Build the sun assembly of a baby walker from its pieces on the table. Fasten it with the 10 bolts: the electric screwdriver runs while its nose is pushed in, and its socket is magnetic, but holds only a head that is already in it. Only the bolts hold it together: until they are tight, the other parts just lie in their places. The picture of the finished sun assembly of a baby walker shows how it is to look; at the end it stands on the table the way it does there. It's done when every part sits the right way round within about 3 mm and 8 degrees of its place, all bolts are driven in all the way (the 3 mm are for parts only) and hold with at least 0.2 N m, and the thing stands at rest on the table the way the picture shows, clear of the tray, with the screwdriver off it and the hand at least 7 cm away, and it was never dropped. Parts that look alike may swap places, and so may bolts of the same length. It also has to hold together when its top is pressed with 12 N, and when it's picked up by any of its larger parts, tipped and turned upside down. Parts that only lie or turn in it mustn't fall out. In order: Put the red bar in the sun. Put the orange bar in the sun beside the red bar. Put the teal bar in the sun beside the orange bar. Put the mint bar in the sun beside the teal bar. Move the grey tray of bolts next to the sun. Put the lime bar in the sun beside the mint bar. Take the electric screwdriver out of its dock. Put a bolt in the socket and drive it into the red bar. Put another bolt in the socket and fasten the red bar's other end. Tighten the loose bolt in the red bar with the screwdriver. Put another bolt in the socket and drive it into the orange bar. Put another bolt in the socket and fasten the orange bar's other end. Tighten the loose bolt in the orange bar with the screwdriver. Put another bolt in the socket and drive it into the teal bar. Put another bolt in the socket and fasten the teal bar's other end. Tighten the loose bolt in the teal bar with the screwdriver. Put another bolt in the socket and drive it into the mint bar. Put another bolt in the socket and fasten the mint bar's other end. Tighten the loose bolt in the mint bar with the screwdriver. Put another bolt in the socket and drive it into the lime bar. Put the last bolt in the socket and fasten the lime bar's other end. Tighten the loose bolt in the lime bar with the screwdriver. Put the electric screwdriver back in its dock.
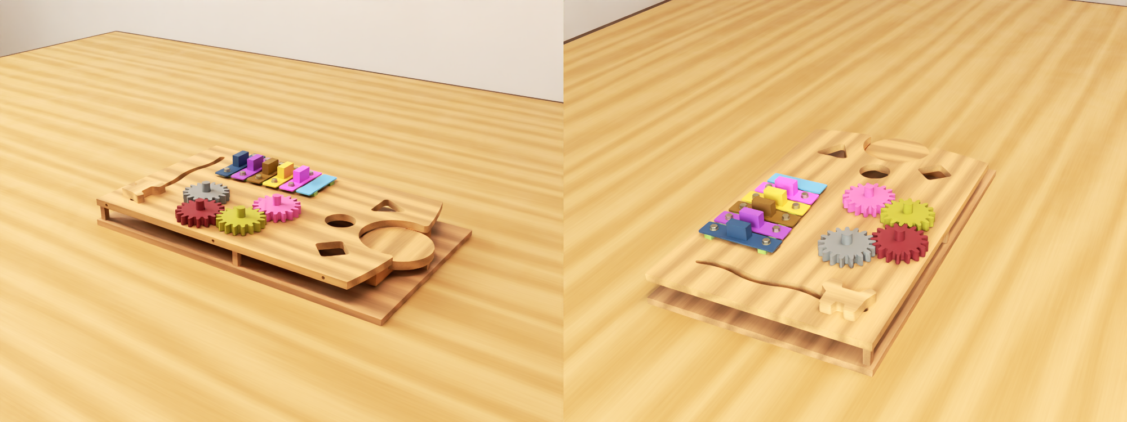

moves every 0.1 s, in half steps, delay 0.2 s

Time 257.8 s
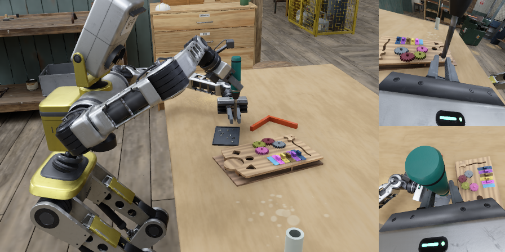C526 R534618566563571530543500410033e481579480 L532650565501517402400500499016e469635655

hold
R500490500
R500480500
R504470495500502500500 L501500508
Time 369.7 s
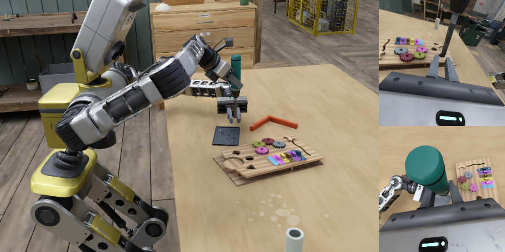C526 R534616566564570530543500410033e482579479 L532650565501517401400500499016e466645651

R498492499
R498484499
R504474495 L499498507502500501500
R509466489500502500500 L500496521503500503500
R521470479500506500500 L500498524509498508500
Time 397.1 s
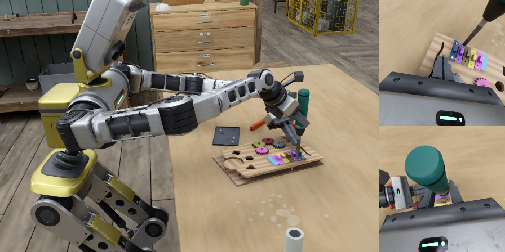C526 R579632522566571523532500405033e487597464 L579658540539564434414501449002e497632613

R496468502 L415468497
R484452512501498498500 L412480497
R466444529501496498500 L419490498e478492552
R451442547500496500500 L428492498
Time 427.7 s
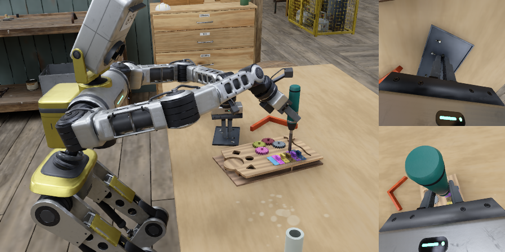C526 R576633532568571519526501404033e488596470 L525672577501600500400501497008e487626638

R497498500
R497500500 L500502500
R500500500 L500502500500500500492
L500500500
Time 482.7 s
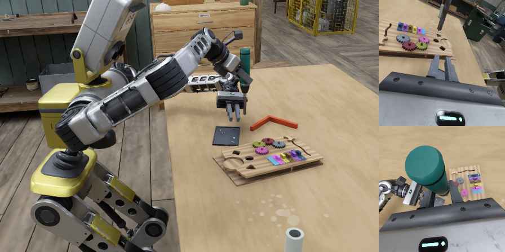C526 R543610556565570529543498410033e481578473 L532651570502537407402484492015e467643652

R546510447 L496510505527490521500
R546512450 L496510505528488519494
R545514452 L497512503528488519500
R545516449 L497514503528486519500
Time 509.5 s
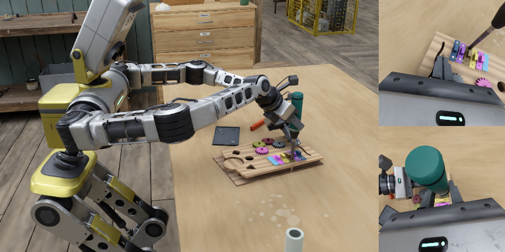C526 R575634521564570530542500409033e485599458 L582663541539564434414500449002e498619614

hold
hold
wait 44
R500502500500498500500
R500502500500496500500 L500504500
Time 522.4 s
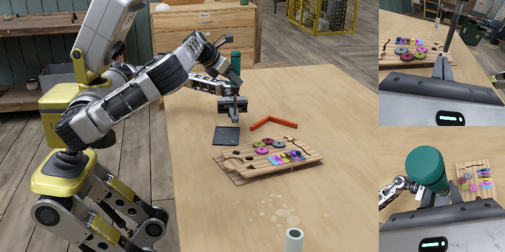C526 R534613566564570531543500410033e481576479 L532650565501517401400500499002e469634654

R494510489511500494500
R494506495
R498504499
R500502500
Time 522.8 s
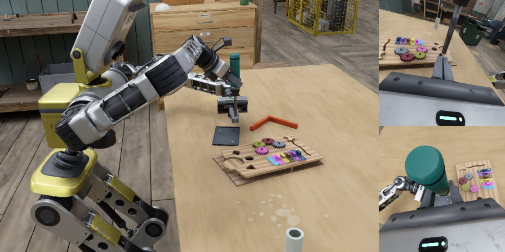C526 R533615564567566534543504410033e480576475 L532650565501517401400500499002e469634654

R500502500
hold
hold
hold
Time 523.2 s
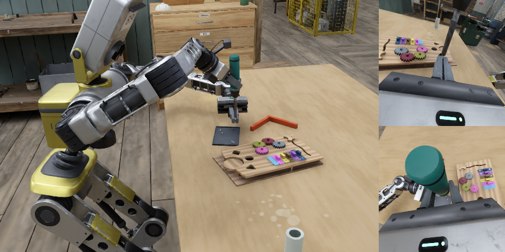C526 R533616564567566534543504410033e480576475 L532650565501517401400500499002e469634654

R499500502
R497502500
hold
hold
R500500500
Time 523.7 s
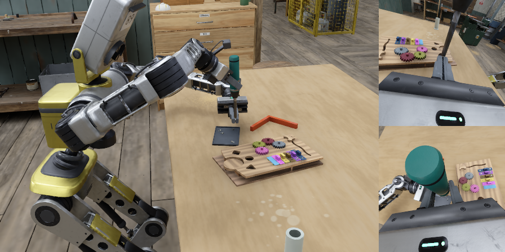C526 R533616564567566534543503410033e480576475 L532650565501517401400500499002e469634654

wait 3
R500500500
R500504500
R500508500
R500512500
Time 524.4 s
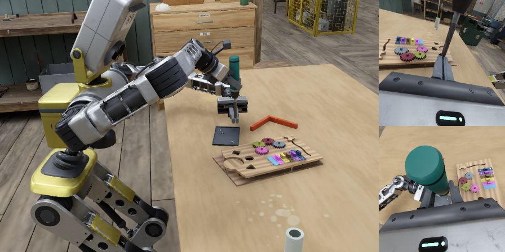C526 R533617565567566534543503410033e480577475 L532650565501518402400500499002e469634654

R500514500
hold
R500506500
R500500500
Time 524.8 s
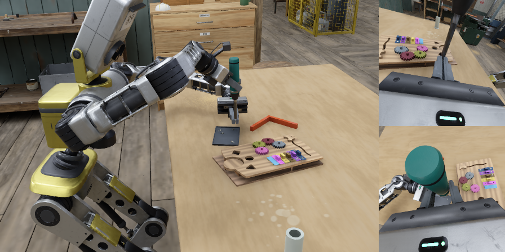C526 R533618565567566534543503410033e481577475 L532651565501518402400500499001e469634654

R500498500
R500496500
R500496500
hold
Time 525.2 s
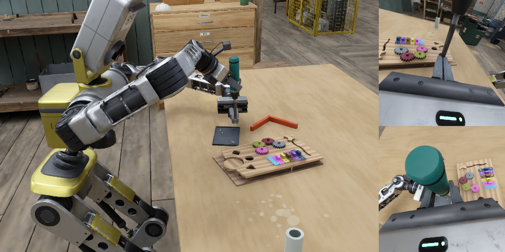C526 R533617564567566534543504410033e480577475 L532650565501517402400500499001e469634654

hold
hold
hold
hold
hold
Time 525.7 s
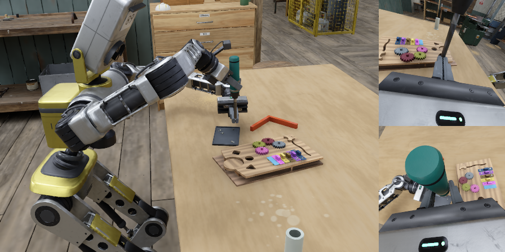C526 R533617564567566534543504410033e480577475 L532650565501517402400500499001e469634654

hold
hold
hold
hold
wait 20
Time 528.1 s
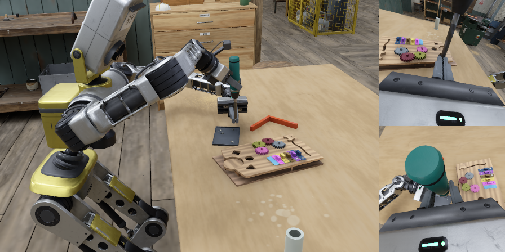C526 R533617565567566534543504410033e480577475 L532650565501517402400500499001e469634654

hold
hold
hold
hold
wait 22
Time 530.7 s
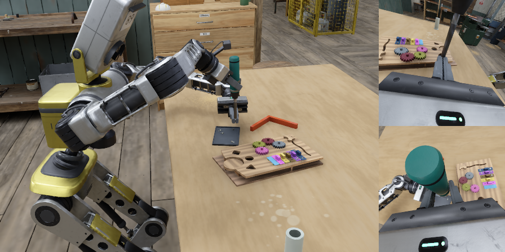C526 R533617565567566534543504410033e480577475 L532650565501517402400500499001e469634654

hold
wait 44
L500500500500500500514
hold
hold
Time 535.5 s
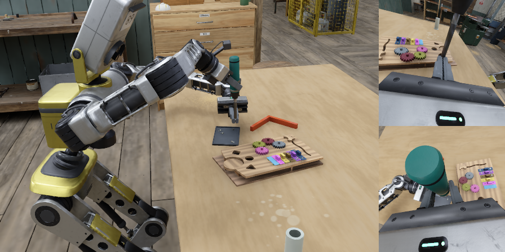C526 R533617565567566534543504410033e480577475 L532650565501517402400500499001e469634654

hold
hold
hold
R498494499
R498486499
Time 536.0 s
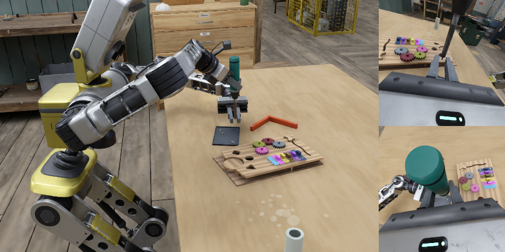C526 R533617565567566534543504410033e480577475 L532650565501517402400500499015e469634654

R500476497 L499500504
R505470491 L498498517502500501500
R514468483497500500500 L499498526506498505500
R527474473 L497500521517496514500
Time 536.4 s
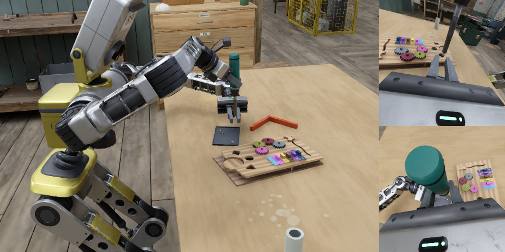C526 R534612563566567534543503410033e480576475 L532650567501518402400499499015e468634655

R537484464 L497504516524494521500
R548496454499500502500 L497506513527494524500
R552504453 L497508513528492522500
R552512455 L494510513528490522500
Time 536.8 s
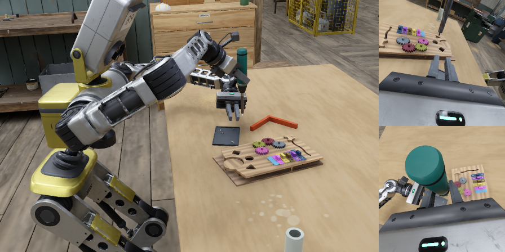C526 R541609556566568533543502410033e480577470 L531650570501533406401486494015e467628657

R551514457 L490510515528490522500
R550516456499500502500 L490510515528488522500
R550518456 L490510515527488521494
R548522457 L489510512527486521500
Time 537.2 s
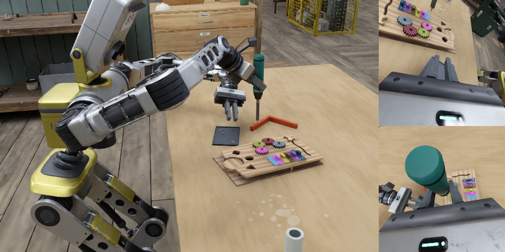C526 R553613546565568533543502410033e481582466 L530653574501552415406472481015e467623658

R547524459497502500500 L488510514527486521500e503472500
R543524460 L488512514528484519500
R539524465 L487512512528484517500
R533528468 L487514512528482517500
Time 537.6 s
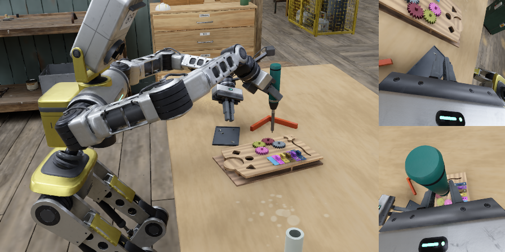C526 R564618537565569531542501409033e483587464 L527655577501569428414463464008e467617658

R528526474499500502500 L487512512528480517500
R520528480 L487512512527480515500
R513528488 L487512512528480514500
R508526494 L488512511528480514500
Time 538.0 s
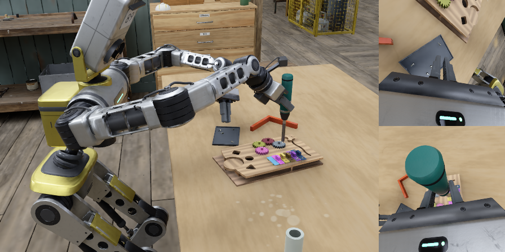C526 R570625531564570531542501409033e485592463 L524658579501582443425463445008e468614657

R501522498 L489512512526478512500
R500514500 L489512512528478511500
R500506500 L489514512529478509500
R498502499 L489514509527478508500
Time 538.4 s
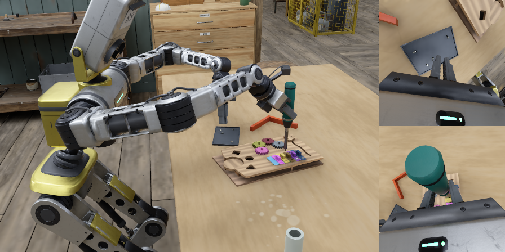C526 R571630531564570531542501409033e485594462 L522661582500592462439470426008e471611655

R497502500 L491514511527476505500
R499500502 L492512509527476505500e521480479
R499500502 L493512508527476505500
R500500500 L496510507527476502500
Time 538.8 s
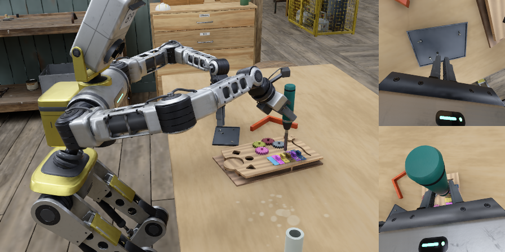C526 R571631531564570531542501409033e485595462 L520664584500598482455484412008e476608651

L496510507526478501500
L499514504516486500500
L500516500
L500514500502500501500
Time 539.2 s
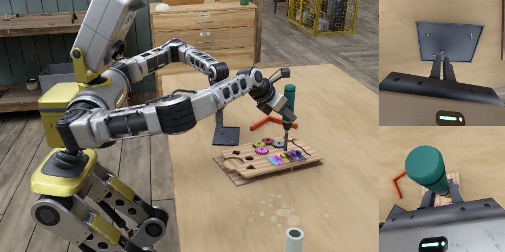C526 R571631530564570531542501409033e485595462 L519666585501600499470499405008e480606647

L500508500
L500504500
L499504502
hold
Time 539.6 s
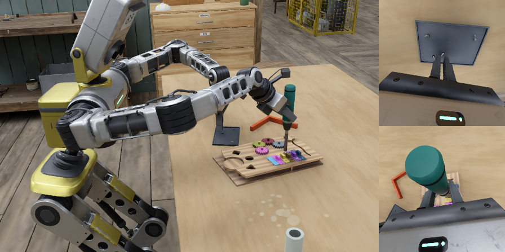C526 R571632531564570531542501409033e485595462 L519669585500600500470500405008e481607646

hold
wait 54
R498500499 L501504498
R497502497 L501510498
R497504497 L500512500
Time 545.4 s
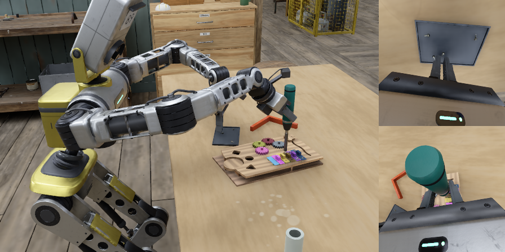C526 R571632531564570531542501409033e485595462 L519669585500600500470500405008e481607646

L500510500
R499500502 L498506499
L498506499
R500500500
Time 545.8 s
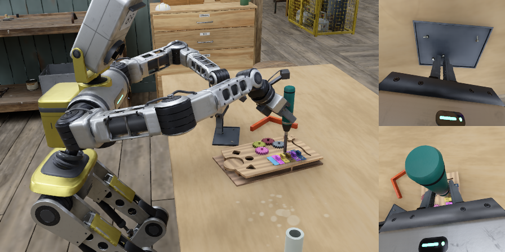C526 R571632530564570531542501409033e485596461 L519671585500600500470500405008e481608646

L499502502
L499502502
R499498502
L500502500
R500500500 L500502500500500500492
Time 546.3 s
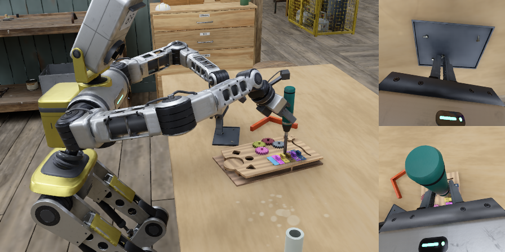C526 R571633530564570531542501409033e485596462 L519672585500600500470500405008e481608646

R501502498
R500502500
R500500500
R500500500
hold
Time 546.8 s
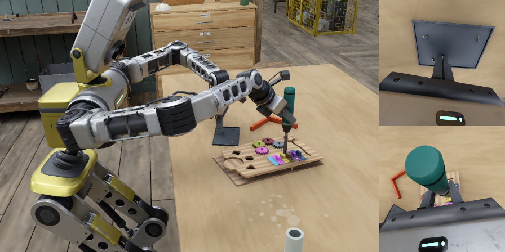C526 R571633530564570531542501409033e486596462 L519672585500600500470500405002e481608646

R499500502
R497500500
hold
R500500497
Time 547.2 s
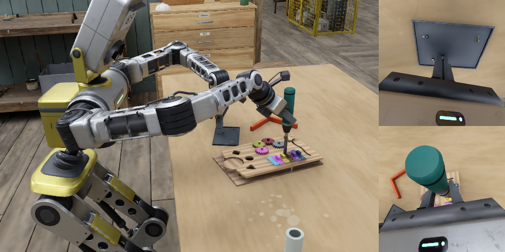C526 R571634530565570530542500409033e485596461 L519672585500600500470500405002e481608646

R501498498499500502500
hold
R499498502
hold
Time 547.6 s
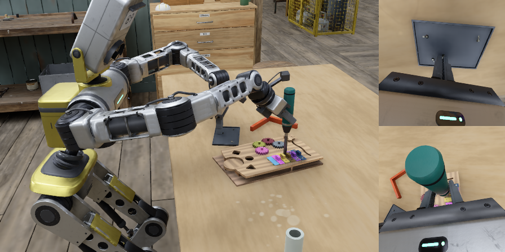C526 R571634530564570531542501409033e486596462 L519672585500600500470500405002e481608646

R497498500
R497498497
hold
R501500498
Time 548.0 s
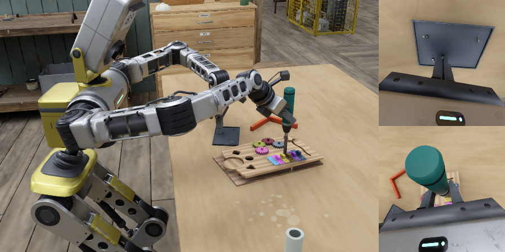C526 R571634530565570530542500409033e485596461 L519672585500600500470500405002e481608646

hold
R500500500
R499500502
hold
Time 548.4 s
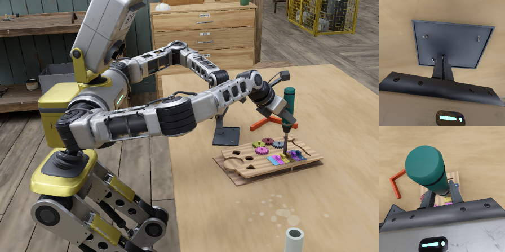C526 R571634530564570531542501409033e486596462 L519672585500600500470500405002e481608646

R498500499
hold
hold
hold
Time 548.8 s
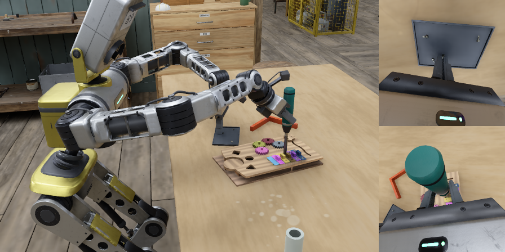C526 R571634530565570530542500409033e486596461 L519672585500600500470500405002e481608646

hold
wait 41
R500502500 L500496500
R500506500 L500488500
R500508500 L501480498497502497500
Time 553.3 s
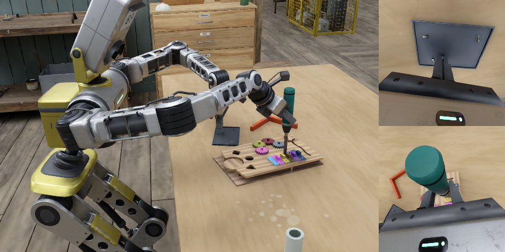C526 R571634530565570530542500409033e486596461 L519672585500600500470500405002e481608646

R500510500 L504474495494508495500
R500510500 L511474491490512494500
R498510499 L520478486485512492500
L528480480485514490500
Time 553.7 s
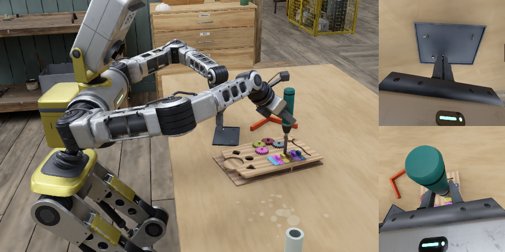C526 R571634530565570530542500409033e486597462 L520667584503600495464497407002e479607648

L534480474485514490500
R500510500 L540482469485514490500
L546484466486516488500
R500510500 L549484463485516487500
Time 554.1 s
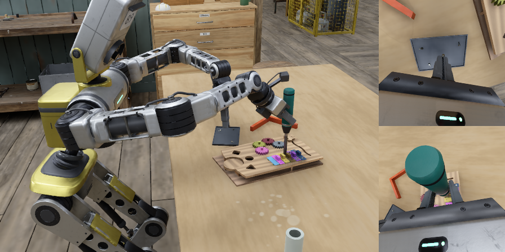C526 R571634530565570531542500409033e485597461 L528662579510598483454490412002e480607647

L553482461485514487500e518498479
R500510500 L557484459488512487500
L560488459488512487500
L560492459488512487500
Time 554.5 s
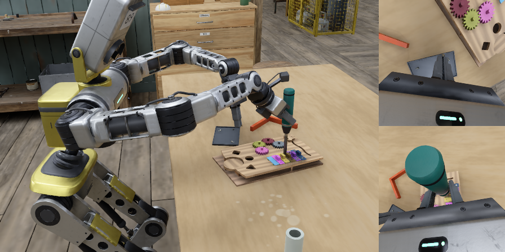C526 R571634530565570530542500409033e486596461 L539658570517595472443486419002e484607642

L560492459488512487500
R498510499 L558492458488512487500
L558494458489512485500
R500510500 L560496459489512485500
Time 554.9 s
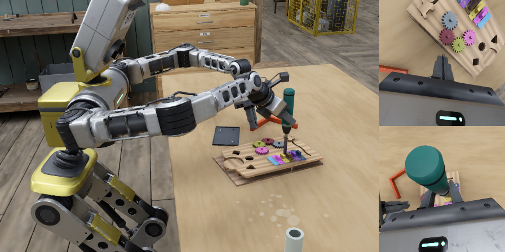C526 R571635530565569531542500409033e486596461 L554656560523589461433485427002e490610634

L561498458489512485500
R500510500 L561500458488512484500
L558502458488512484500
R500510500 L554502462489510482500
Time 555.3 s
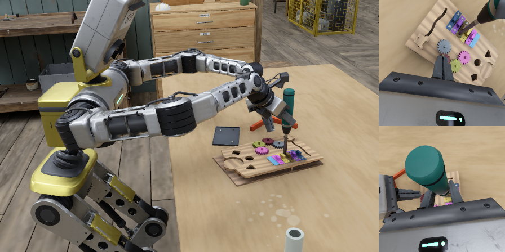C526 R571635530565570530542500409033e486597461 L565656552528583452426487434002e495613625

L549504466489510482500
R500512500 L543506469489510482500
L537510473490510481500
L528512480490510481500
